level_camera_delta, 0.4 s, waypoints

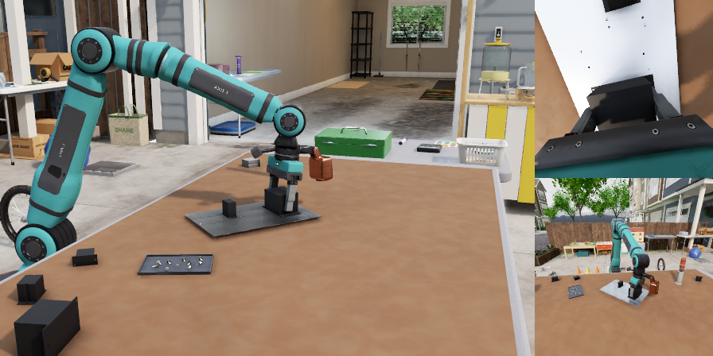R 33 445 1475, -12 99 -7, -49 0 87, 77. Camera 475, 0 25 97, 100 0 0

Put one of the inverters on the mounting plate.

R500501501500498500514
